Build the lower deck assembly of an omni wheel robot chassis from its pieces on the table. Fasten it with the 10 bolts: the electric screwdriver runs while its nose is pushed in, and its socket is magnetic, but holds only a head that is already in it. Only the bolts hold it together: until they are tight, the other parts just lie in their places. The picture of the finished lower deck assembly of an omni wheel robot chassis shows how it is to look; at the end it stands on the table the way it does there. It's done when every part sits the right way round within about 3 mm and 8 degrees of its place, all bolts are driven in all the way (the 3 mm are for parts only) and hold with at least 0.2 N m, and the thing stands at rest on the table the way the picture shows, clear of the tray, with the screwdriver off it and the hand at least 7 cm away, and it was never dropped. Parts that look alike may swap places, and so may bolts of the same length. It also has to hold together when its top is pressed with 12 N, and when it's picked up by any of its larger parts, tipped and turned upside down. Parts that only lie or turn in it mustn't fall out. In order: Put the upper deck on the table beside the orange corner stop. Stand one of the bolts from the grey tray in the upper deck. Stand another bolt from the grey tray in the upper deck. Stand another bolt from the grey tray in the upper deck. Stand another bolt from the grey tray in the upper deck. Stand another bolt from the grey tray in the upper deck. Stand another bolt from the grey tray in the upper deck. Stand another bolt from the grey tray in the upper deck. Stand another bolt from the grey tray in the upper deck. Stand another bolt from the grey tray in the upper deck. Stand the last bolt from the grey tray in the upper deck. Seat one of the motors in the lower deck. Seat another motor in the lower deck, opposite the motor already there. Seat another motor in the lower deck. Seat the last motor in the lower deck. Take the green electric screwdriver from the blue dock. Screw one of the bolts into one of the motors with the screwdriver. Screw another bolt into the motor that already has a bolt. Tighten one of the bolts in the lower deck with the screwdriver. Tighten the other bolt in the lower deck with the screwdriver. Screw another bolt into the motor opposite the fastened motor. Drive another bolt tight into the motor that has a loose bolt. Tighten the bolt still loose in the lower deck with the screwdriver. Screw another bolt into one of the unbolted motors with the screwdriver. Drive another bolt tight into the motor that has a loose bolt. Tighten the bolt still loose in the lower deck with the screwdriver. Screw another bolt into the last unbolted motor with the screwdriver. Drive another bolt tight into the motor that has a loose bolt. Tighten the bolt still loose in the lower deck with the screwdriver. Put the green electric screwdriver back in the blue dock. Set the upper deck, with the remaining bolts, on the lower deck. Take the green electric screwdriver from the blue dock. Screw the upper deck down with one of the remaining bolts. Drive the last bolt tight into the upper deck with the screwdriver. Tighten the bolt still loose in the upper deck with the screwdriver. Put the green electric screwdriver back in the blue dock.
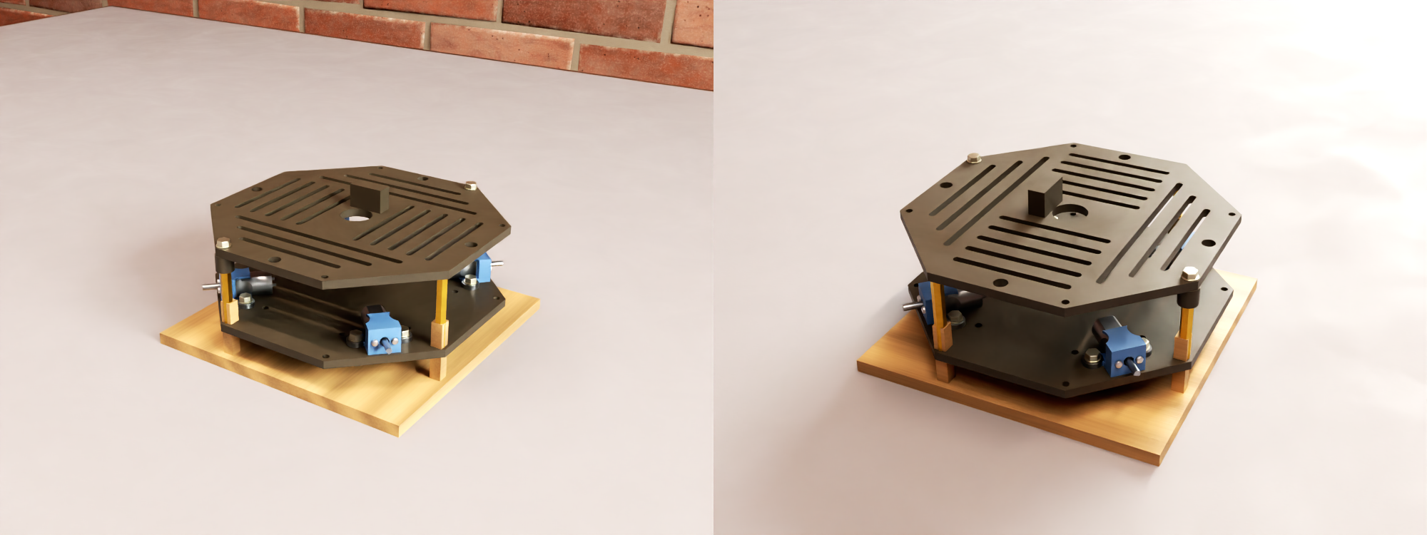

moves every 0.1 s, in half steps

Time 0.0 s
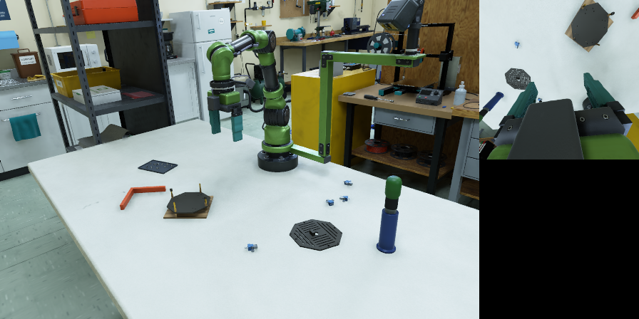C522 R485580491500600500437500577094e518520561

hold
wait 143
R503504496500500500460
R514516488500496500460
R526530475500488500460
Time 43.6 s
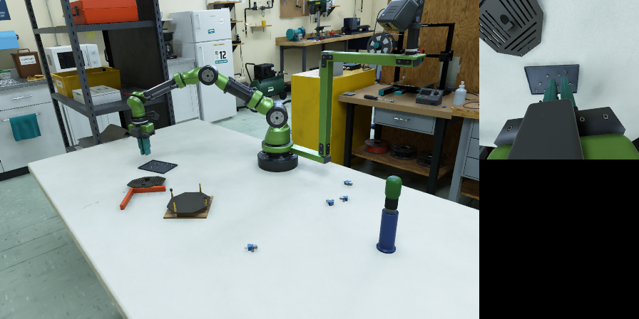C522 R390628592500600500405500532011e466549591

R487530520500444500500
R485532522500442500500
R485532522500444500500
R487534518500444500500
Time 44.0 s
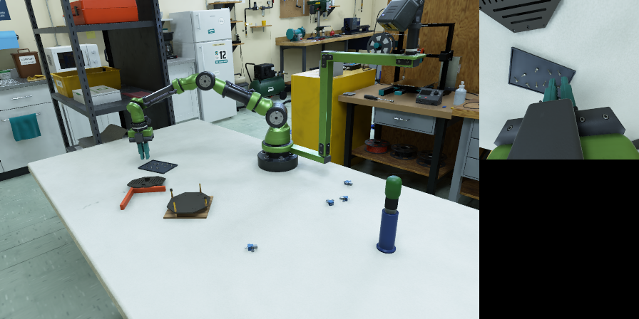C522 R388635596500600500400500490011e462555595

R490534515500446500500
R493534509500456502500
R497530506500472502500
R500518502500486500500
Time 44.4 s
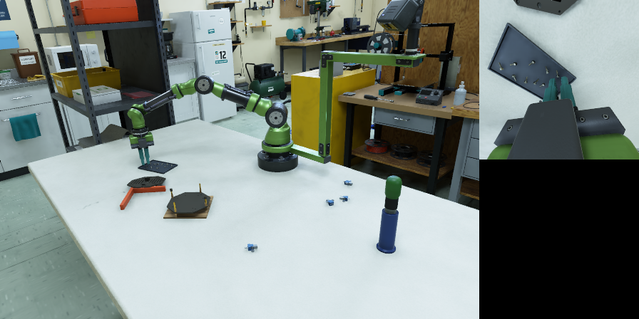C522 R386642598500600500407500463011e460560598

hold
hold
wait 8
R500502500
R500510500
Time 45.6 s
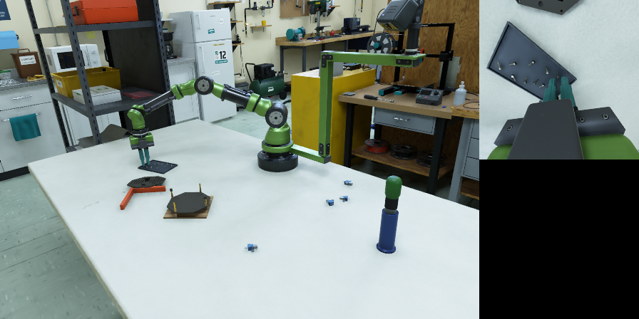C522 R386642598500600500407500462011e460560598

R502518500
R502516500
hold
hold
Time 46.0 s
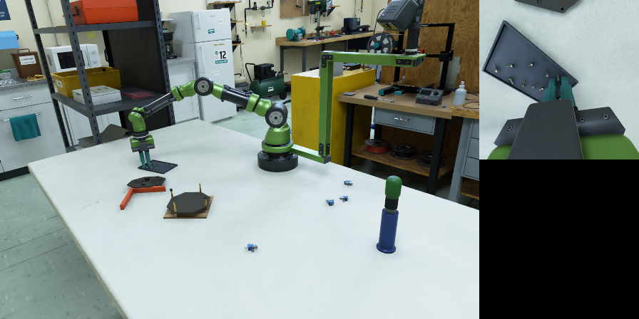C522 R387645598500600500407500462011e460561598

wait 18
R500500500500500500496
hold
hold
hold
R500500500500500500497
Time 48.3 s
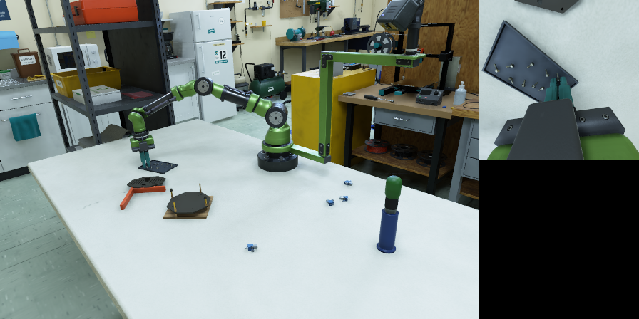C522 R387645598500600500407500462007e460561598

hold
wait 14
R500498500
R500478500
R500454498502500500500
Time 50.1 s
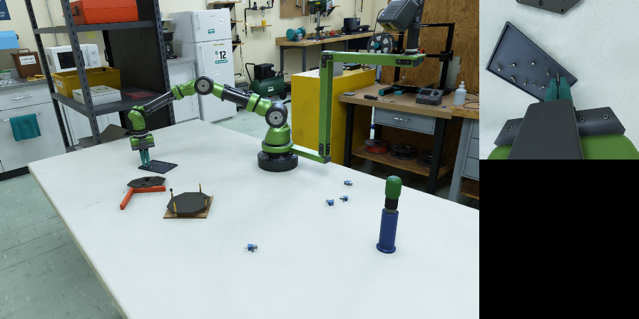C522 R387642598500600500407500462006e460560598

R501432490511500506500
R505422477521498509500
R510418461527498512500
R513420451529500512500
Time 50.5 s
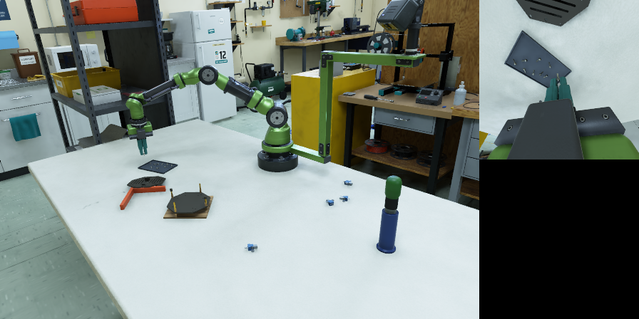C522 R388627593494599513408500461006e466549590

R517434438528500514500
R522452426528498514500
R528472417527498512500
R533488412527500512500
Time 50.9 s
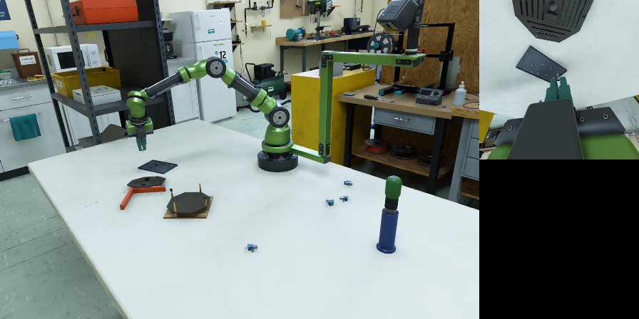C522 R393616576483592535408499460006e474540576

R537498412527500512500
R540500415527500512500
R542500417527500512500
R542500417529500512500
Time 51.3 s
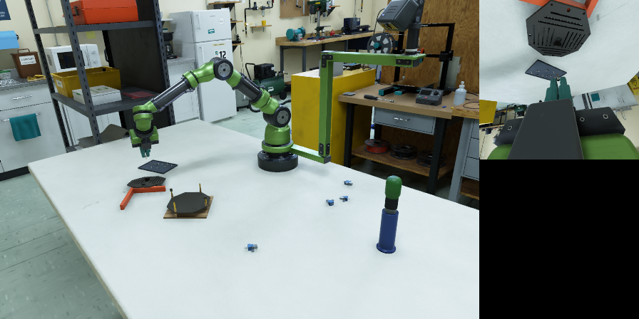C522 R401616557475581553408498460006e479540561

R546502420529500512500
R550500420527498512500
R551502422527498512500
R553502423529500512500
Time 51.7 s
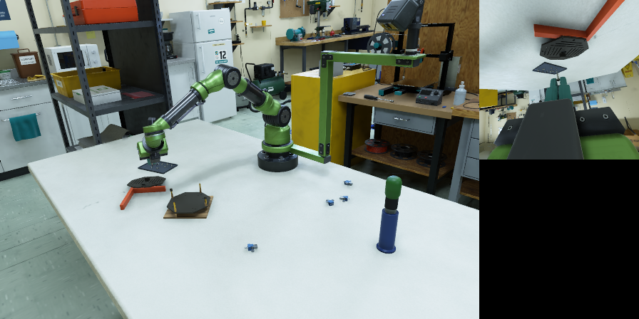C522 R410616542469568566409498459006e485544545

R559502425529500512500
R565502426527500512500
R569502429527500512500e537546439
R568502431529500512500
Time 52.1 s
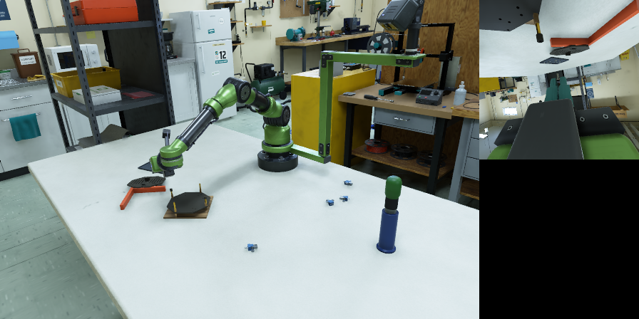C522 R424616525464550579409499459006e493554530

R572502435529500512500
R573504440529500512500
R570520445529500512500
R565538453527500510500
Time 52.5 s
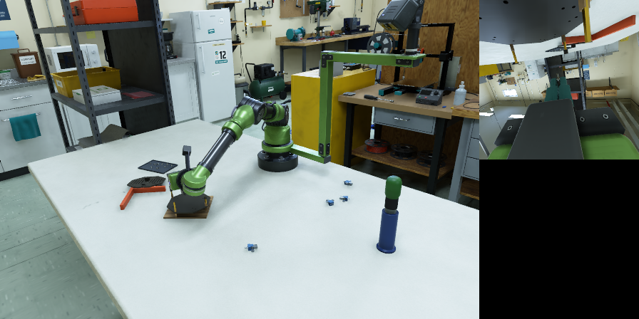C522 R441619511460526588409500458006e504568518

R549552465519500507500
R533558478
R515554492
R504544499500500500500
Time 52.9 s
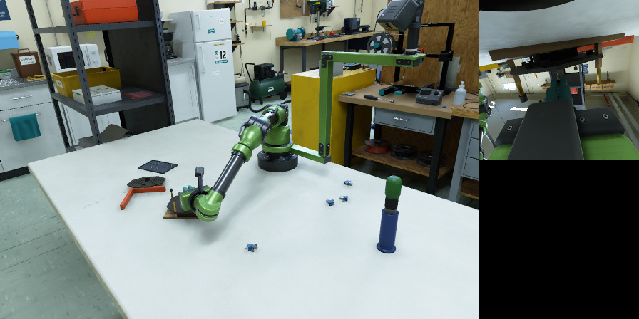C522 R447631506459520589409501458006e508583513

R500526500
R500510500
hold
hold
hold
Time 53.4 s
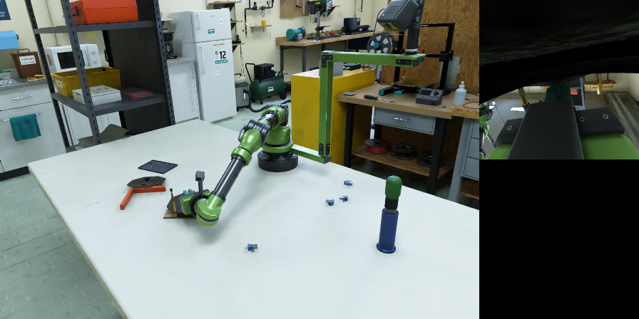C522 R447633506459520589409501458006e508585513

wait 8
R500502500
R500508500
R500512498
R500508498
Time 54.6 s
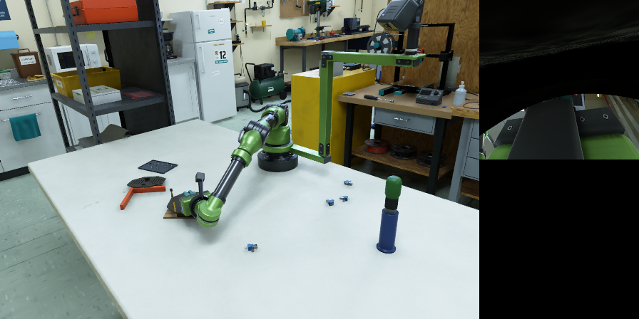C522 R447634506459520589409501458006e507587513

hold
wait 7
R500500500500500500514
hold
hold
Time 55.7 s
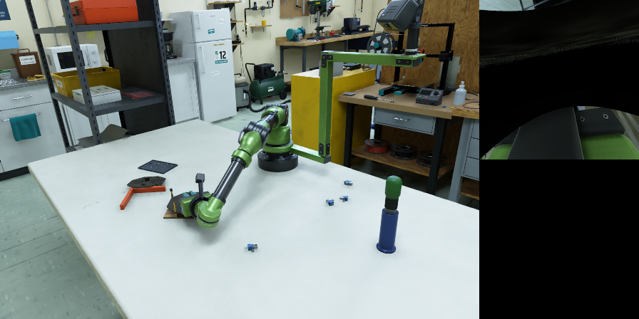C522 R447635506459520589409501458018e507587513

hold
hold
hold
hold
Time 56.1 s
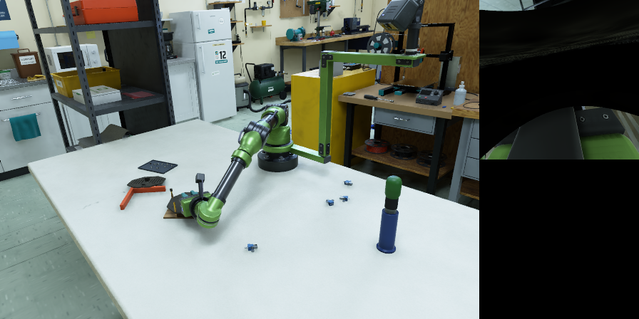C522 R447635506459520589409501458020e507587513

hold
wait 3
R500500500492500497500
R500500500476502486500
R501500496459500478500
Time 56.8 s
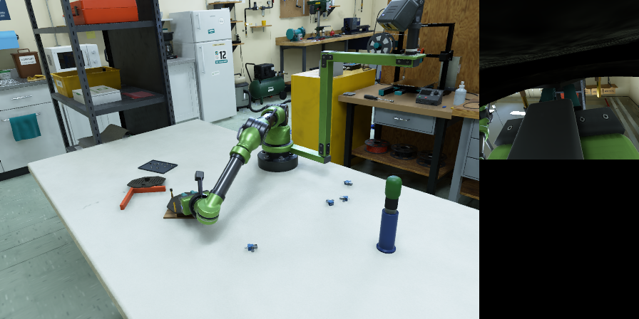C522 R447635506461528587409501459020e506582514

R503500494449500477500
R503500494447500476500
R503500494447500474500
R503500492447500474500
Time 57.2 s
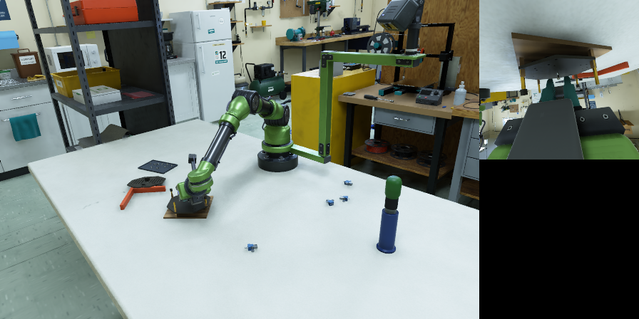C522 R447635505467561572409501458020e499559524

R503498492447500476500
R503498494449500477500
R501498496449500475500
R501498496447500474500
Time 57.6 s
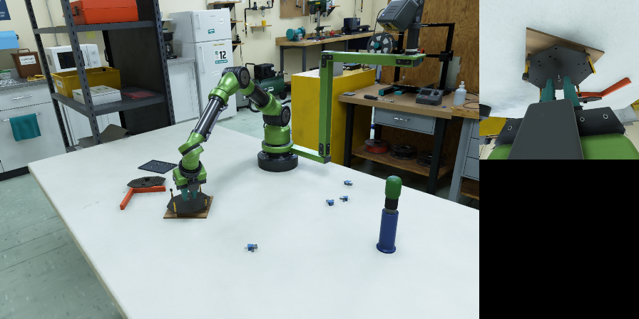C522 R448635504483591538409500458020e492543540

R503498496447500474500
R503500496449500475500
R503502494453500477500
R501500494462500483500
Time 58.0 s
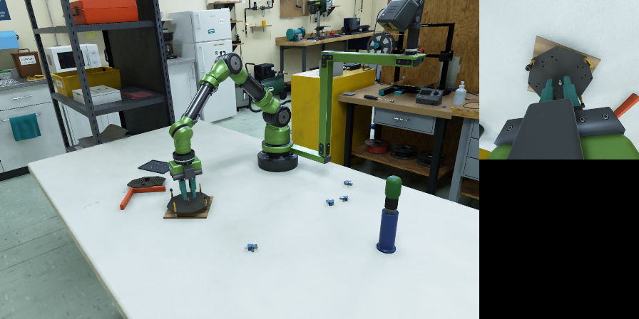C522 R449635503499600501409500458020e486536556

R501498496479500491500
R500500500
hold
hold
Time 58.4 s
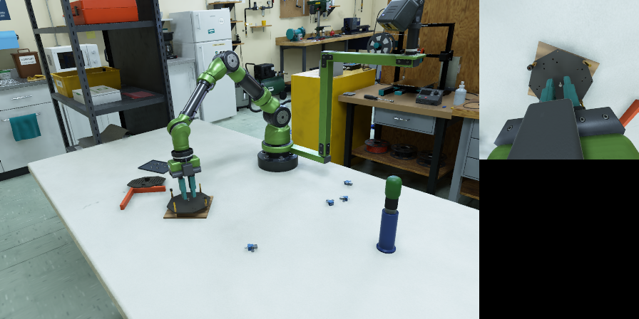C522 R449634502503600492409500458020e485535561

hold
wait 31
R500506500
R500514500
R502516500
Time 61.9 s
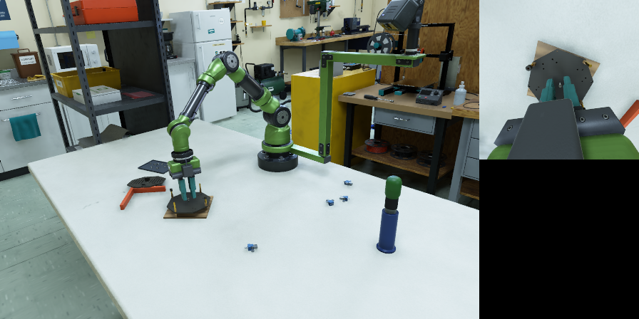C522 R449635503503600492409500458020e484536560

R502510500
R500504500
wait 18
R500500500500500500494
hold
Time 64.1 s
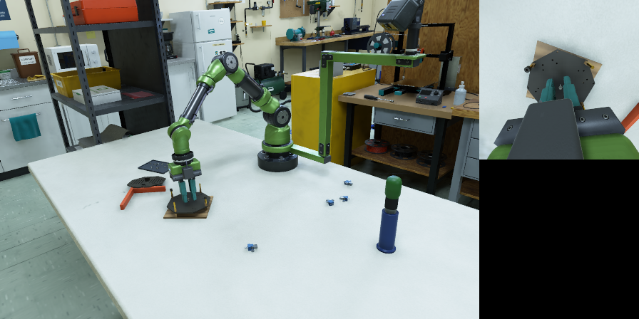C522 R449637503503600492409500458020e484536560

hold
hold
R500500500500500500495
hold
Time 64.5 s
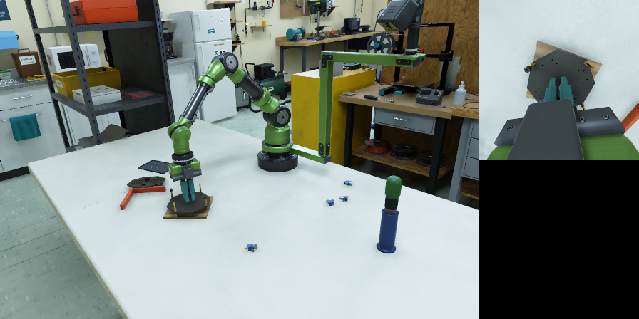C522 R449637503503600492409500458009e484536560

R500500500500500500497
hold
hold
hold
R500500500500500500497
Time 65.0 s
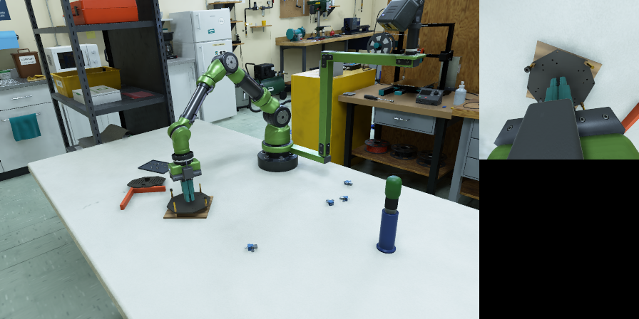C522 R449637503503600492409500458006e484536560

R500500500500500500504
hold
hold
hold
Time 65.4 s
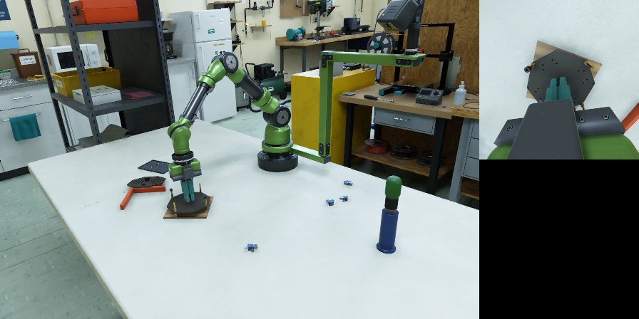C522 R449637503503600492409500458006e484536560

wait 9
R500486502500504500500
R498462502500512500500
R488448510500528498500
R475448523500546498500
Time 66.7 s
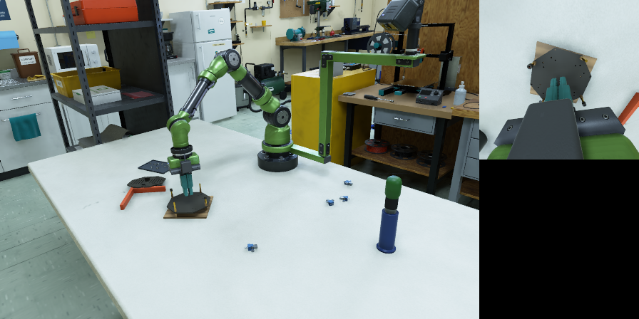C522 R448630504503600492405500468006e486533561

R459462535498556498500
R449478543498560498500
R445490547498560498500
R441496548498560498500
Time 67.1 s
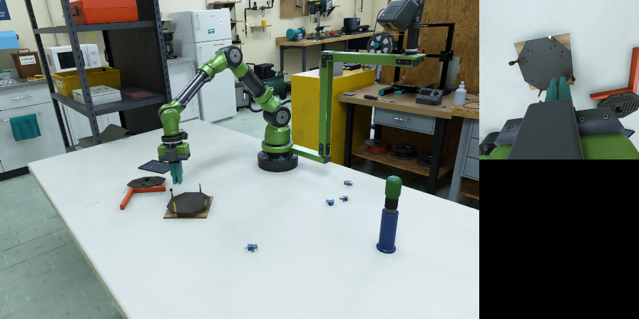C522 R438625512500599490401502511006e488531565

R441500548498560498500
R443502548496560497500
R443502548496558497500
R440502550496558497500
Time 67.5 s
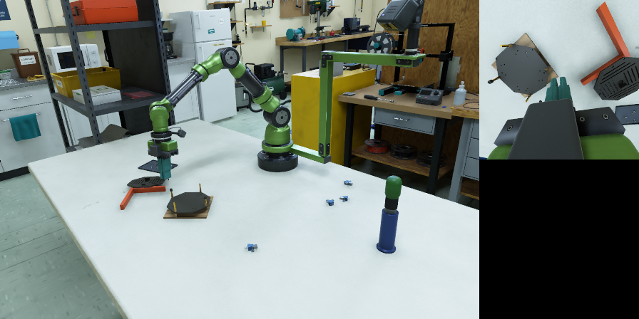C522 R425625523498599488415504553006e485532567

R440502550496560497500
R443500548496560497500
R445500547494558497500
R445502547495558495500
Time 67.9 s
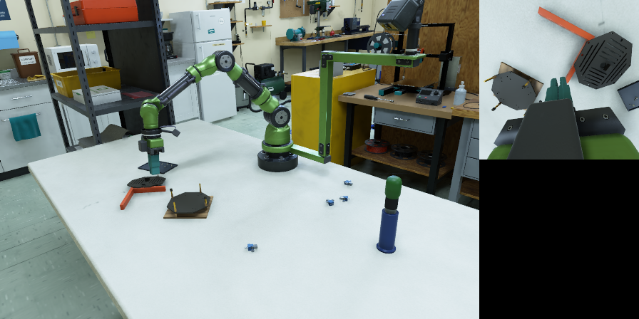C522 R414625532495599487442508581006e481535569

R445502549495558495500
R444504551495558495500
R451518544492554497500
R464540529494542497500
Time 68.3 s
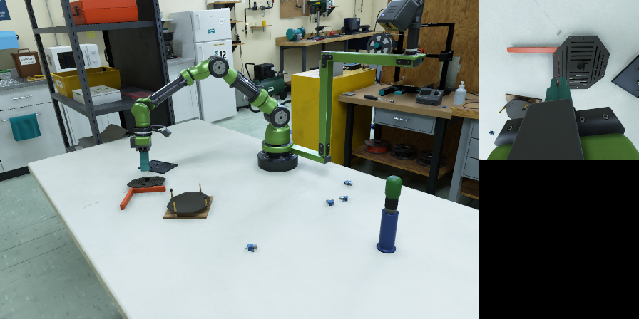C522 R402627544492598485487514598006e475539571

R477548517496526497500
R489544509498512500500
R498528502
hold
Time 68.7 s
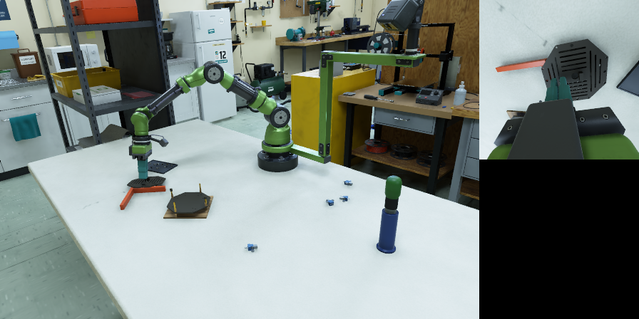C522 R399635547491598484499516599006e471544571

R500502498
hold
hold
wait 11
R500502500
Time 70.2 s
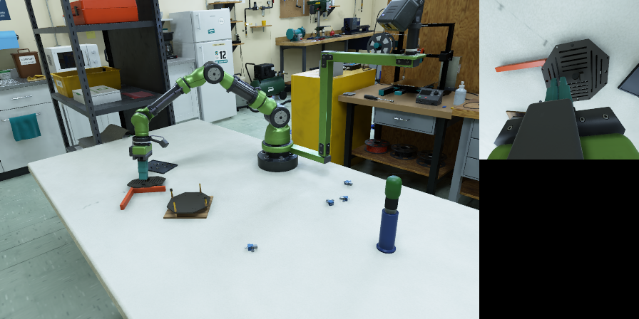C522 R399636546491598484499516599006e471544571

R500510500
R498518498
R498514498
R500506500
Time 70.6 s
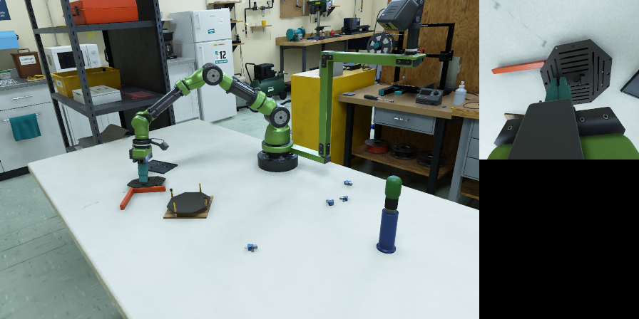C522 R398638546491598484499516599006e470545571

hold
R500500500
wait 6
R500504500
R500508500
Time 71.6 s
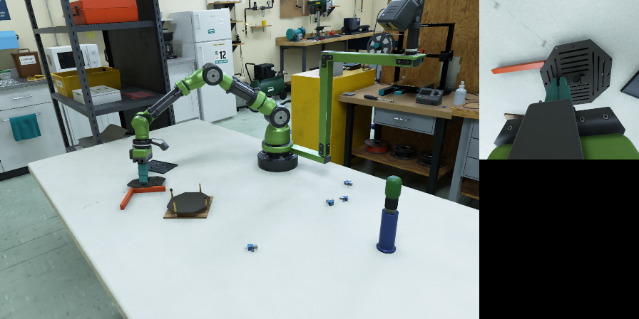C522 R398639546491598484499516599006e470545571

R500508500
hold
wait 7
R500500500500500500515
R500500500500500500509
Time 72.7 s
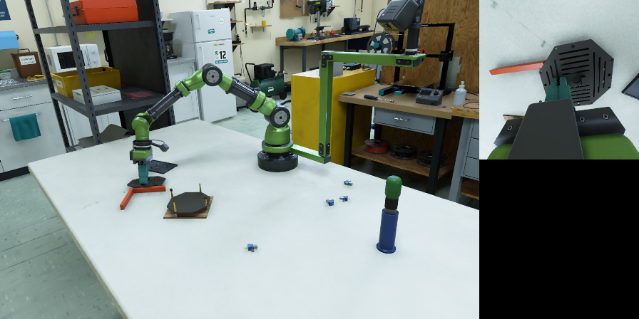C522 R398640546491598484499516599006e470546571

hold
hold
hold
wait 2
R500500498500500500504
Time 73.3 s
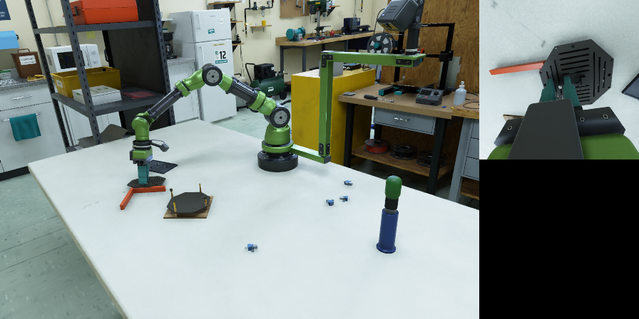C522 R398640546491598484499516599021e470546571

hold
R500500500
hold
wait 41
R499492504500508498500
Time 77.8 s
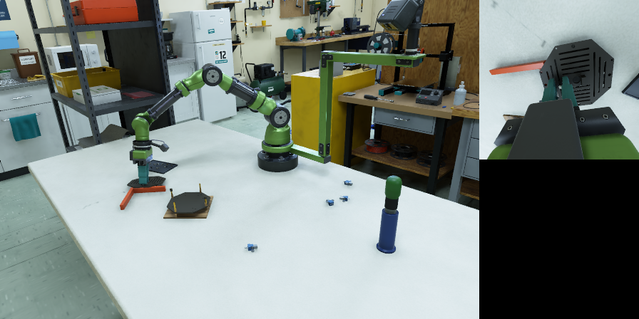C522 R398640546491598484500516599015e470546570

R501480510501520496496
R499478520499536494500
R500488532499550490500
R501496538499556490506
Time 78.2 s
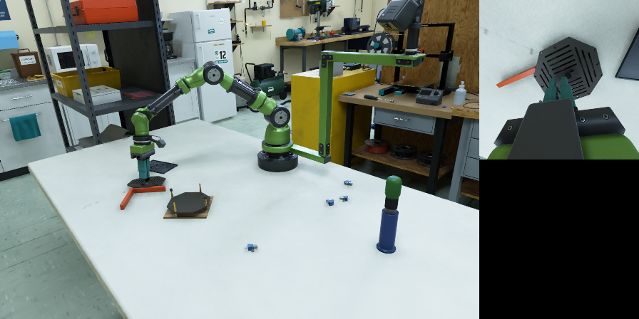C522 R398636551492599486530516594011e471544570

R502498541499558490500
R504500541499560490500
R505500539501560490500
R503500539501558492500
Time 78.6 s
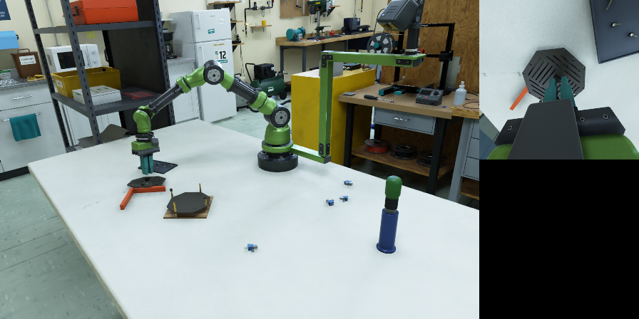C522 R399636559494599489564513575011e472544570

R500500540501558492500
R502502541501560492500
R503502539501560492500
R503502539501558492500
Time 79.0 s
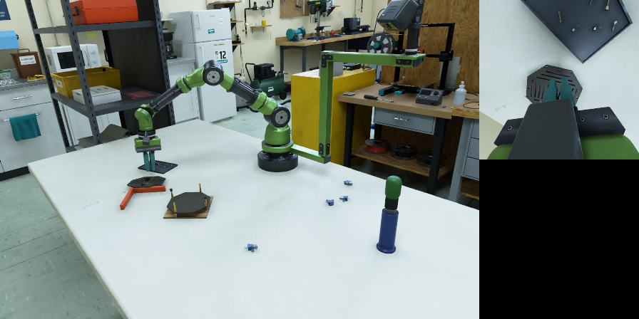C522 R400636569495600492593507535011e472544569

R502502541503558494500
R504502541503558494500
R503502539503560494500
R500502540503560494500
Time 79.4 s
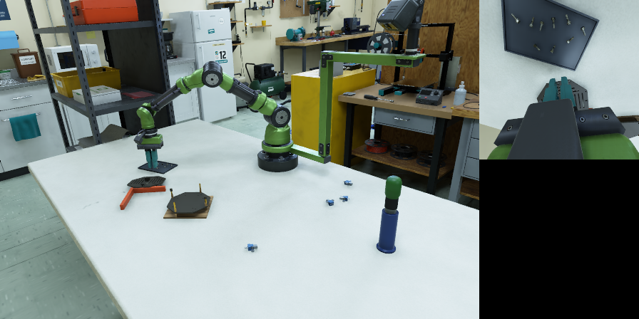C522 R401637577497600495600502491011e471545568

R500502540503558496500
R502502541503558496500
R504504541503560496500
R502506541505560497500
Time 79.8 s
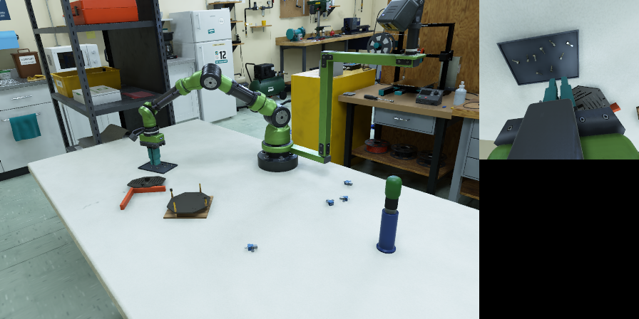C522 R401637586499600498586500449011e470547567

R503508539505558497500
R502516531502542498500
R501524518500520500500
R501522510
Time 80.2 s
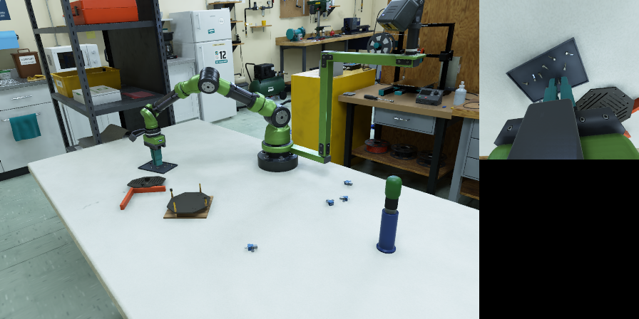C522 R402641591500600499571500429011e468550567

hold
R500502500
hold
hold
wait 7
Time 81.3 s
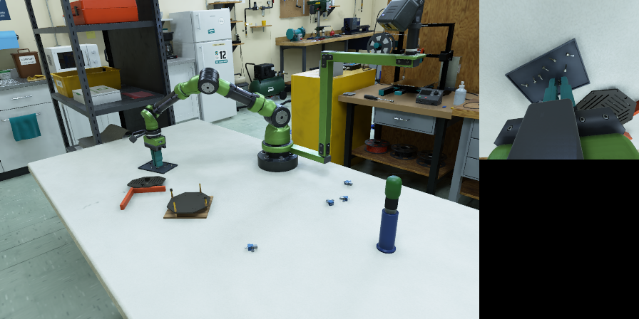C522 R402642592500600499571500429011e467551567

R500506500
R500516500
R500520500
hold
